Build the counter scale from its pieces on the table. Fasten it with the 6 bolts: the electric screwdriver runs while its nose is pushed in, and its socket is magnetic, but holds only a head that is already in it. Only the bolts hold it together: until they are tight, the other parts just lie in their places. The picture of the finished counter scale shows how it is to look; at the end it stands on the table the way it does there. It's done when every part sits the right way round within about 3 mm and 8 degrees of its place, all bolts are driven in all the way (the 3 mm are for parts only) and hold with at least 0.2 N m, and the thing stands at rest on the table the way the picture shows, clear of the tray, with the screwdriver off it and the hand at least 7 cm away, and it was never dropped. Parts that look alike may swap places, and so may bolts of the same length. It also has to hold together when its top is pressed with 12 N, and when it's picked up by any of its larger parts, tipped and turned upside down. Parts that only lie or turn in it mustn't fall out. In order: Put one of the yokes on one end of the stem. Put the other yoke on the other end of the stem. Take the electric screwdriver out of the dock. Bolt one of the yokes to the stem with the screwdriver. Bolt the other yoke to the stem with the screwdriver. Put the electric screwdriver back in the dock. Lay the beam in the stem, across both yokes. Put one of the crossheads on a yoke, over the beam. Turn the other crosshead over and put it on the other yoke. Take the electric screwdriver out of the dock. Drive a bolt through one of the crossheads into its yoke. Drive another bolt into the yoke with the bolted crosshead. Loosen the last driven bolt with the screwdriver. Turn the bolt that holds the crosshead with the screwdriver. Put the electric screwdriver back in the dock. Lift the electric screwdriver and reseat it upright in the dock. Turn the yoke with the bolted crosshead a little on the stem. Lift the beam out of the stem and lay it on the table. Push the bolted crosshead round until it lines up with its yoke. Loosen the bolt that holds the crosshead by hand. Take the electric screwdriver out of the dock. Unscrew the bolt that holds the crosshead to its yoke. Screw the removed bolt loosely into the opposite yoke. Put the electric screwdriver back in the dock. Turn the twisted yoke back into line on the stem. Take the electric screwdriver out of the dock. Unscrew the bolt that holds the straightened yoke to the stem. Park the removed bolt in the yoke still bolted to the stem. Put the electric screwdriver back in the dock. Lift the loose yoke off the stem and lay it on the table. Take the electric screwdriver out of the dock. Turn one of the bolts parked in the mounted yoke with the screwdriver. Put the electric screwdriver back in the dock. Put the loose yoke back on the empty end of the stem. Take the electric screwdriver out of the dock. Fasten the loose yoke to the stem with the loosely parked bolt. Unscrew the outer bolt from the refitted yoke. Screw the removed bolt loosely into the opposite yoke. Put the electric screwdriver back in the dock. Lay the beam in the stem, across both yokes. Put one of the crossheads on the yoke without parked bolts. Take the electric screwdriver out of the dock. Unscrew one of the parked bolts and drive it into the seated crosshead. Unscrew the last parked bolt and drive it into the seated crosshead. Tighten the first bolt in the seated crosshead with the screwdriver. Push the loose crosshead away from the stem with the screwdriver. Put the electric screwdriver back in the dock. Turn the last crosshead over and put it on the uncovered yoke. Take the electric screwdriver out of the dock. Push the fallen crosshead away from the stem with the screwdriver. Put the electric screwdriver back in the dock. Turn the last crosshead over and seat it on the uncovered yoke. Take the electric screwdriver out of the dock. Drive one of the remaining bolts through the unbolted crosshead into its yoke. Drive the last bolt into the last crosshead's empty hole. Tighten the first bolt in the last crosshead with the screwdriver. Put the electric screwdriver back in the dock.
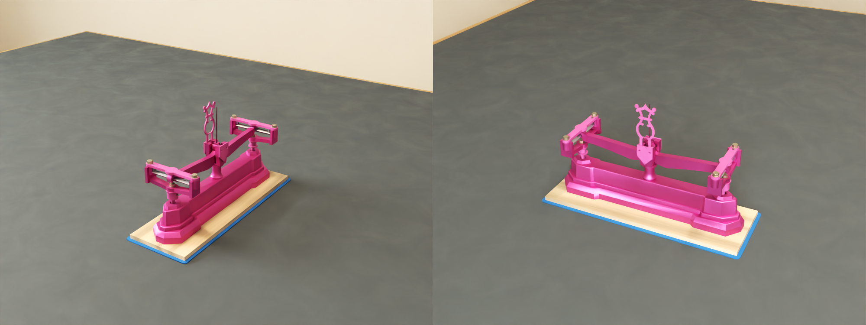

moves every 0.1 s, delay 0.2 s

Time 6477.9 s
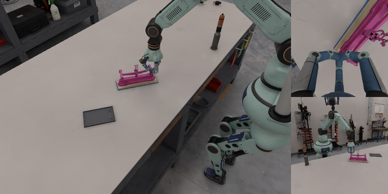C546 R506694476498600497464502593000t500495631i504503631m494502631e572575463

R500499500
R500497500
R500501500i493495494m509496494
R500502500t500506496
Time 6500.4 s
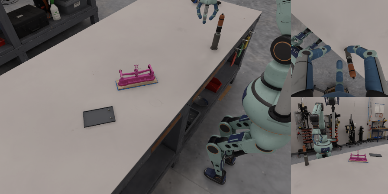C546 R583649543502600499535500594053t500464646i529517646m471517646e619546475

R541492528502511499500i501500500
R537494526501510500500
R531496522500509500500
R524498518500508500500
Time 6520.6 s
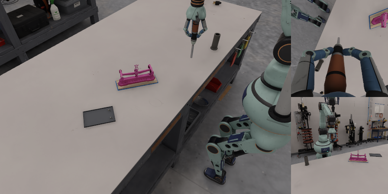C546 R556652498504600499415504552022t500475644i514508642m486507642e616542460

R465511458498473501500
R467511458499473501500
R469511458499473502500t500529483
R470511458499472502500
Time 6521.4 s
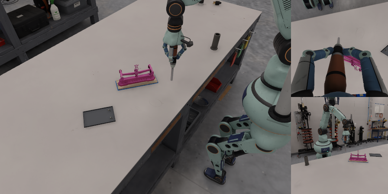C546 R526663460502600499407502464022t500475644i514508642m486507642e596551453

R490508485500482502500
R496504493500489501500
R500501497500495500500
R500500499i485484488
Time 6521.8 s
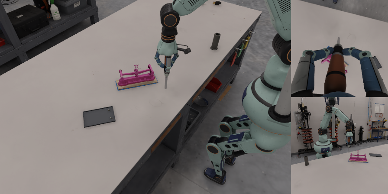C546 R522667452501600501421501439022t500475644i515507642m486507642e591553450

hold
hold
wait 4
B500502500
B500505500
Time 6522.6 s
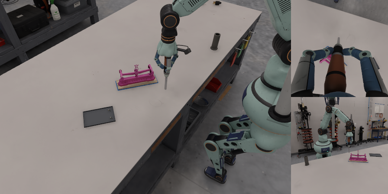C546 R522667452501600500421501439022t500475644i515508642m486507642e591553450

B500509500
B500514500
B500518500
B500521499
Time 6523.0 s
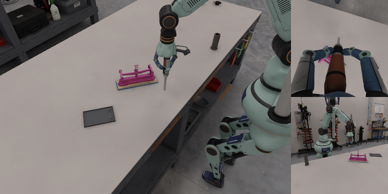C546 R519667449501600500421501439022t500475644i515508642m486507642e589553447

B499525499
B499528500
B500530500
B500532499
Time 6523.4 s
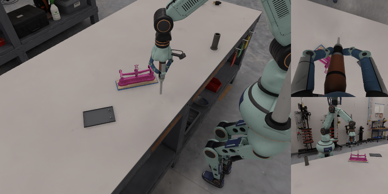C546 R513667440501600500421501439022t500475644i515508642m486507642e583553439

B500534499
B500536500
B499537500
B499538499
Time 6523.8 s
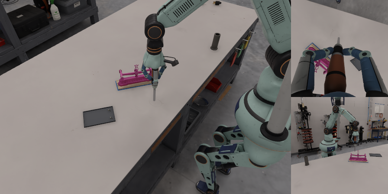C546 R504667428501600500421501439022t500475644i515508642m486507642e574553427

Ri486484489 B500537499
B500537499
B499536500
B499535500
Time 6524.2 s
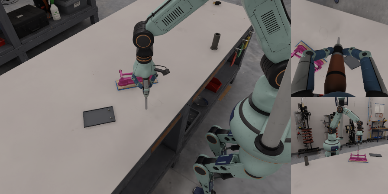C546 R496667417501600500421501439022t500475644i515508642m486507642e567553416

B500532500
B500530499
B500527499
B500524499
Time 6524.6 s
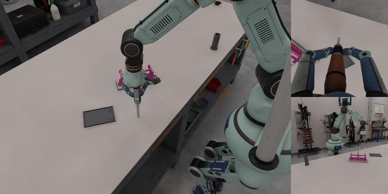C546 R486667403501600500421501439022t500475644i515507642m486507642e556553401

B500521500
B499518500
B499514500
B500509500
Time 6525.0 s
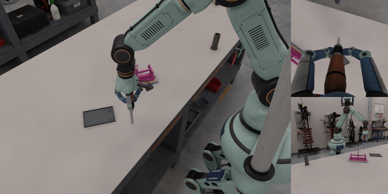C546 R481667396501600500421501439022t500475644i515507642m486507642e550553394

B500505500
hold
hold
hold
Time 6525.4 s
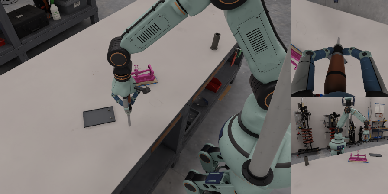C546 R479667394501600500421501439022t500475644i515507642m486507642e549553391

hold
Rm518480483
hold
hold
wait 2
